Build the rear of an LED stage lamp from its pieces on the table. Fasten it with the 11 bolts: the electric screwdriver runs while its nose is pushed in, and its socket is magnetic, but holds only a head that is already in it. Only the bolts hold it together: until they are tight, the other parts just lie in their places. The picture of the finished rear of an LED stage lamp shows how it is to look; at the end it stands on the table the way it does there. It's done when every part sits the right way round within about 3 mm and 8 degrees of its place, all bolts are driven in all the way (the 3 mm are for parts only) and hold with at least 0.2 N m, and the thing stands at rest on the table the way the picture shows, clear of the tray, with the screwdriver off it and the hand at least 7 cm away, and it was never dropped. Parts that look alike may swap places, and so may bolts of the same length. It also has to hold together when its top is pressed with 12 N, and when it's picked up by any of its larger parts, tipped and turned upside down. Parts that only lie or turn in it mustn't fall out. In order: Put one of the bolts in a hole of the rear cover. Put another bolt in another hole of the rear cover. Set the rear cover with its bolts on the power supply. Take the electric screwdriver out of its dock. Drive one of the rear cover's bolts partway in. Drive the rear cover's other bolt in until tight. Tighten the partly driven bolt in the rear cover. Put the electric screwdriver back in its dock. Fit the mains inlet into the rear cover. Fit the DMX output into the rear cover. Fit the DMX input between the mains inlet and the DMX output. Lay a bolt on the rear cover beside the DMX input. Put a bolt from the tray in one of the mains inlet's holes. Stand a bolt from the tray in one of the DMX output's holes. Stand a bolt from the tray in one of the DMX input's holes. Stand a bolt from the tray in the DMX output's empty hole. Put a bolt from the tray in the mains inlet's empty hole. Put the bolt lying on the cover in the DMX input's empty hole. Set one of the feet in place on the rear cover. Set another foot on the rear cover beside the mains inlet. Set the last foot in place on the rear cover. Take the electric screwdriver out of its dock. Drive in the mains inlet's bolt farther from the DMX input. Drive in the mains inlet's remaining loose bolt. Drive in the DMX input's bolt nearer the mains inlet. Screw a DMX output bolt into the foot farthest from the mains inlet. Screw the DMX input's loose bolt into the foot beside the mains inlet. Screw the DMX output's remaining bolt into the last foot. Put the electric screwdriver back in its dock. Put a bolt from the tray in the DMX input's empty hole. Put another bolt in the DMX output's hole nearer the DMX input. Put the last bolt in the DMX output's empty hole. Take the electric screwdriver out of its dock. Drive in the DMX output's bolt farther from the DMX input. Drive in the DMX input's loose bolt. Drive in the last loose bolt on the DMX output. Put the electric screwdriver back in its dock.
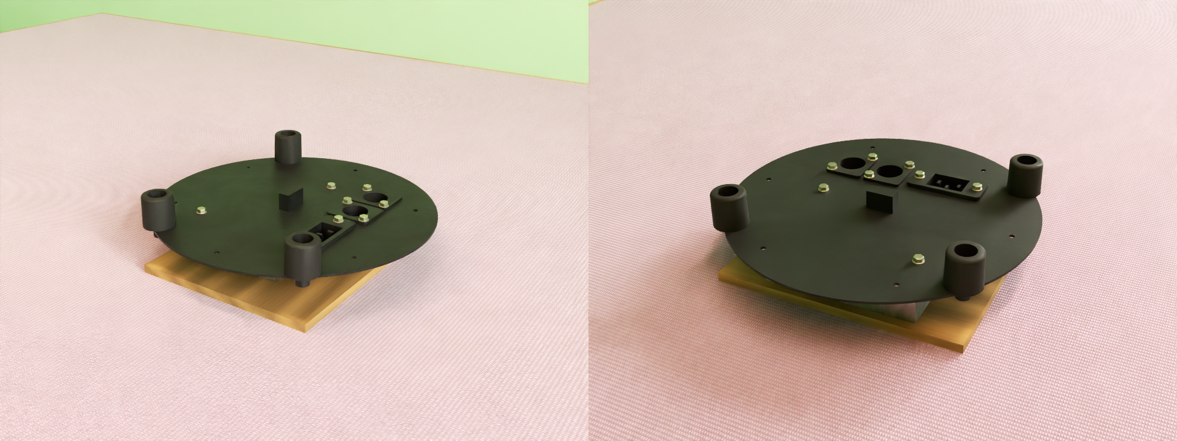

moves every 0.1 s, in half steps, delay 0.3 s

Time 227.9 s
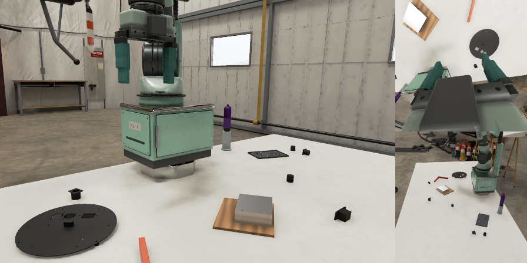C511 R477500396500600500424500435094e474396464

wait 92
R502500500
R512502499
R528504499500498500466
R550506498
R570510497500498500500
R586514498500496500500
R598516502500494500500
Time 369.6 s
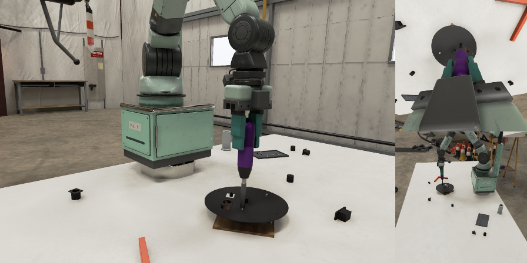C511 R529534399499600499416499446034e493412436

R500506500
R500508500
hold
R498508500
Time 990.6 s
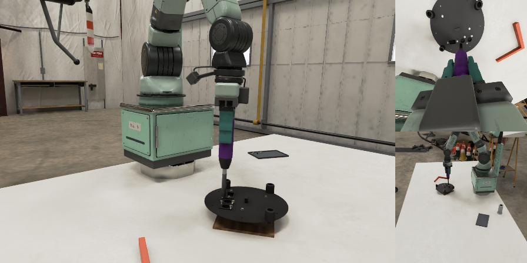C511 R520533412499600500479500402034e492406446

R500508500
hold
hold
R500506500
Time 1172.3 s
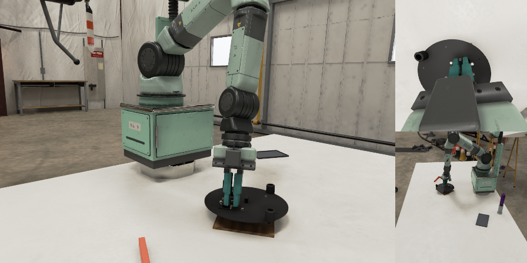C511 R523569401493596474403500525010e530434438

hold
hold
hold
hold
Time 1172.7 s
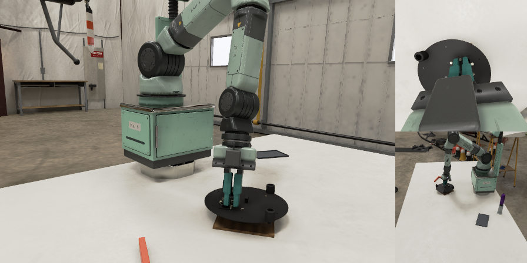C511 R523569401493596474403500525010e530434438

hold
hold
hold
hold
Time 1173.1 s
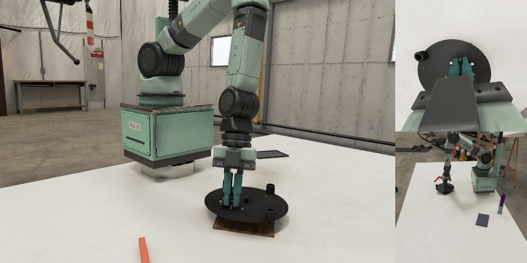C511 R523569401493596474403500525010e530434438

hold
hold
hold
hold
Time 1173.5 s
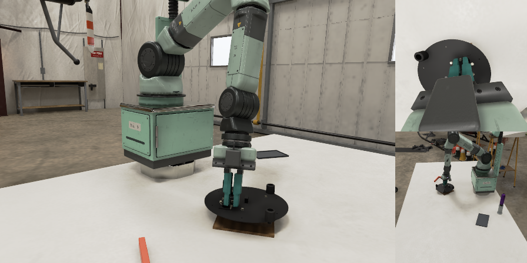C511 R523569401493596474403500525010e530434438

hold
hold
hold
hold
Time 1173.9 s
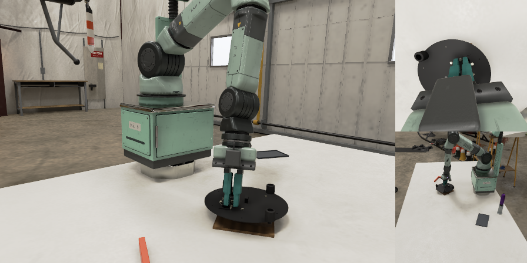C511 R523569401493596474403500525010e530434438

hold
hold
hold
hold
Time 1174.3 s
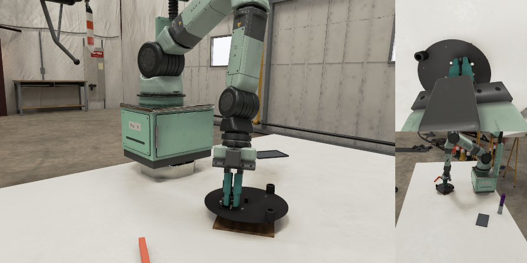C511 R523569401493596474403500525010e530434438

hold
hold
hold
hold
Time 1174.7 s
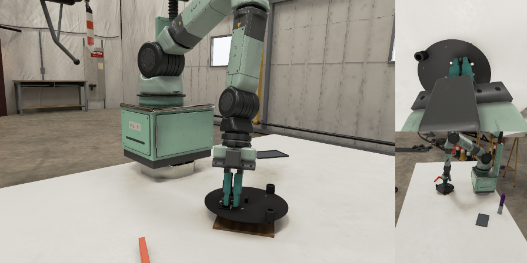C511 R523569401493596474403500525010e530434438

hold
hold
hold
hold
hold
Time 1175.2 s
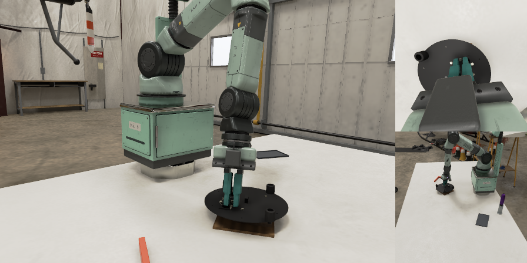C511 R523569401493596474403500525010e530434438

hold
hold
hold
hold
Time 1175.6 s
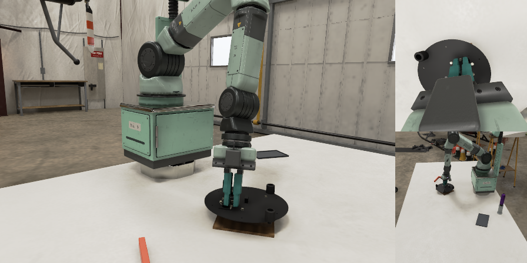C511 R523569401493596474403500525010e530434438

hold
hold
hold
R500498500
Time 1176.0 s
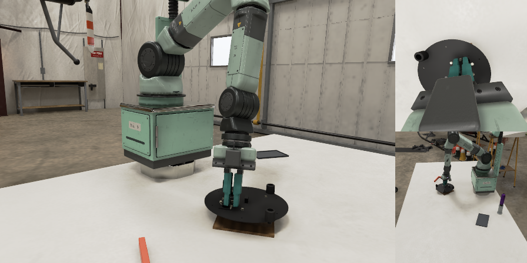C511 R523569401493596474403500525010e530434438

R500490502
R502488502
R502492500
hold
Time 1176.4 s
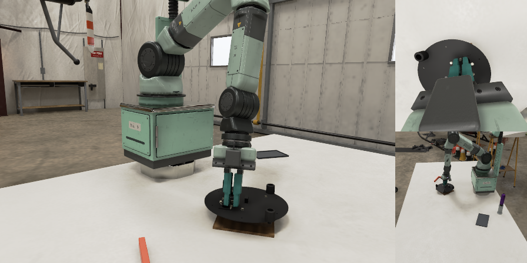C511 R523568401493596474403500525010e530433439

R504494502500498500540
R516480509502494500540
R533468521502490500540
R552462534502484500540
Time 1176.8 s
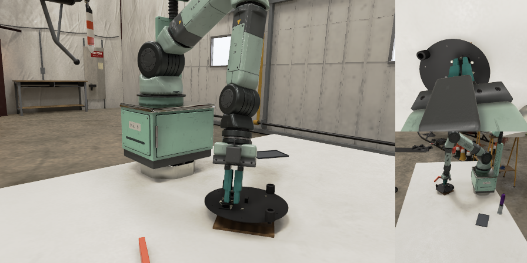C511 R523567401493596474403500525010e530432440

R564464543502480500529
R574466553504476500500
R575468559504474500500
R575470563504472500500
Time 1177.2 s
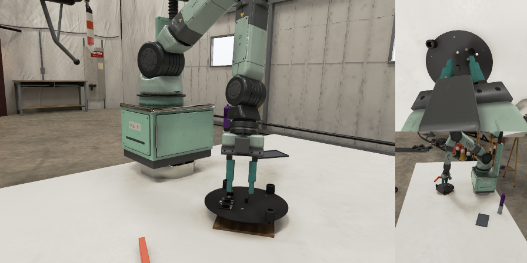C511 R532560407496597474401500516053e531425450

R569474565504474500500e502478550
R569474571504474500500
R565474575504474500500
R560474579504472500500
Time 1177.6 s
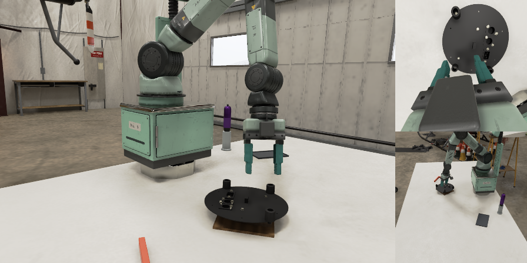C511 R550553421501597477400500494060e533420463

R556474584504472500500
R550476584504474502500
R546478586504474502500
R544476590504472502500
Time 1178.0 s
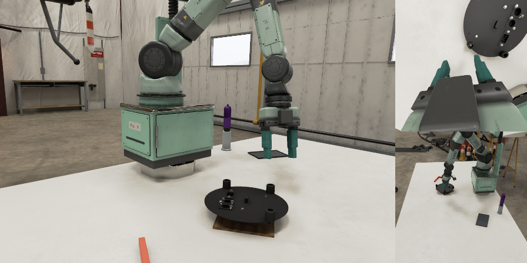C511 R563547439506598480403500474060e533416475

R538476590504472502500
R532478595504472502500
R528478597504474502500
R522478597504474502500
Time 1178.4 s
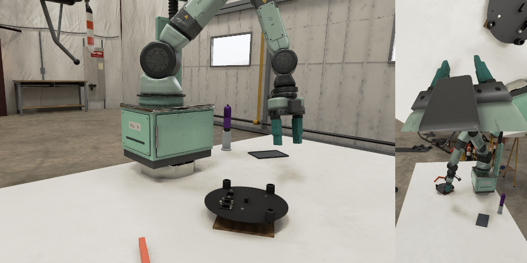C511 R571542455507598484410499457060e531413485

R518478595504472502500
R512478598504472502500
R506478600504472502500
R500480600502472502500
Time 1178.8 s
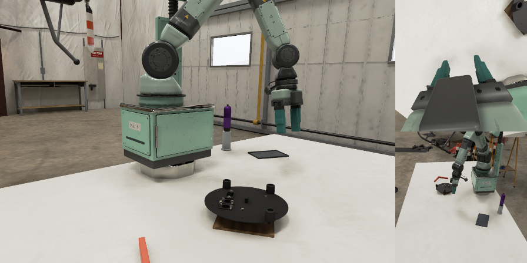C511 R577537476509599488420500440060e528411494

R494480602502472504500
R488480601502472504500
R484482595504472504500
R478484597504472504500
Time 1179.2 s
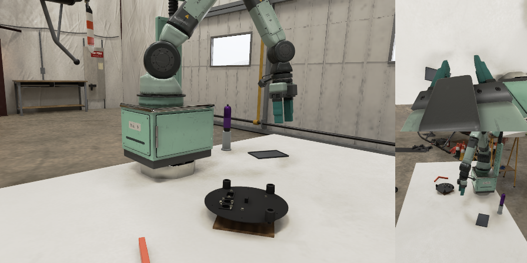C511 R578532501509599492437499423060e523408501

R474484595502472504500
R468484597502472504500
R464484594502472502500
R458484590502472504500e486494509
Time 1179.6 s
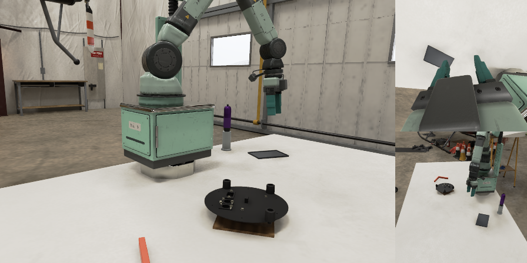C511 R574529519508600495452500412060e519407507

R454484588502472504500e494496500
R450486586502472504500e498498500
R444488585500472504500e502502502
R437488581500470504500e504502502
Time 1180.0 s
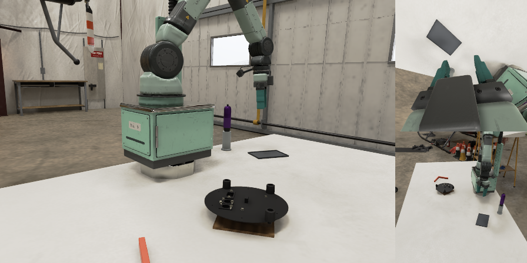C511 R566525539506600498471500404060e516406510

R433488575502470506500e504504504
R431492571502472506500e510506504
R435496563500476504500e512508507
R444500548500480502500
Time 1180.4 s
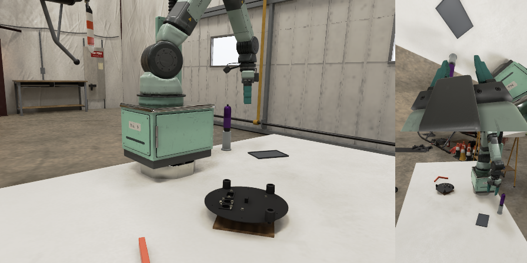C511 R553523557504600499493500400060e516406511

R456504536500484502500e510510510
R475506521500490502500
R490506510
R496504504
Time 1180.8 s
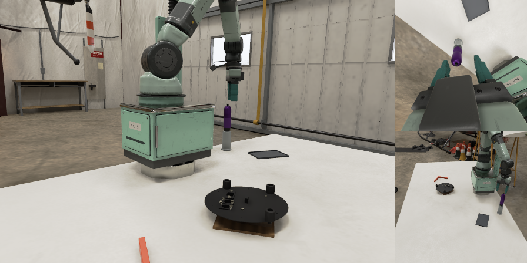C511 R540522569501600500510500401060e518408513

hold
hold
hold
hold
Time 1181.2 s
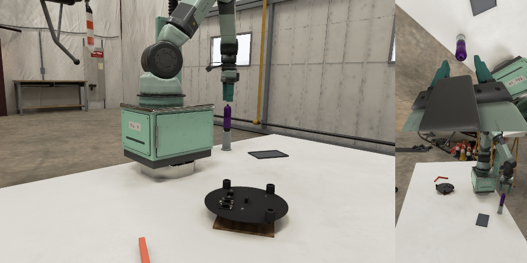C511 R538523571501600500513500401060e519409514

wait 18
R500504500
R500510500500500500492
R500520500
R498532500
R498546502
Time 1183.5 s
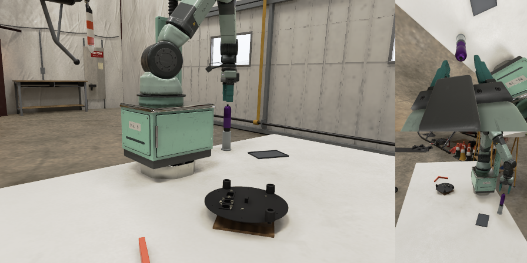C511 R538524571501600500513500401060e519409514

R500558502
R500558500
R500554498
R500540500
